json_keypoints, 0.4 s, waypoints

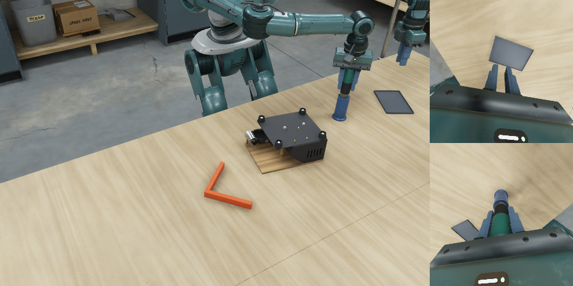R 502 92 125, 0 1 -100, -71 -70 0, 30. L 501 346 150, 0 0 -100, 90 -43 0, 16. Base. Camera 1260 -852 794, -67 40 -63, 51 86 0
{"right": {"points": [502.1, 90.6, 245.3, 519.4, 109.2, 125.4, 483.7, 74.0, 125.2]}, "left": {"points": [501.6, 345.2, 270.0, 517.7, 338.1, 149.9, 485.2, 353.4, 150.0]}, "base": [0.0, 0.0, 0.000]}

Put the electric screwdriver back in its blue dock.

{"right": {"points": [503.5, 91.0, 244.3, 509.6, 98.2, 124.3, 495.3, 84.2, 124.4]}, "left": {"points": [501.5, 345.0, 270.0, 517.6, 337.9, 150.0, 485.1, 353.2, 150.1]}, "base": [0.0, -0.2, 0.000]}
